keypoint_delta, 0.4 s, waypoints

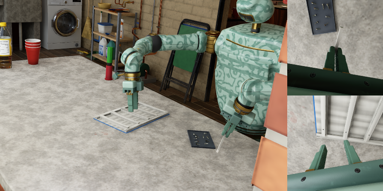R 5 568 1417, 11 98 -16, 34 11 93, 42. L 359 557 1214, -23 93 28, 89 32 -34, 5. Base. Camera 1415, 3 34 94, 100 -9 0

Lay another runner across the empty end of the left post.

R570480510557471463514496456 L471490565466480533481474535
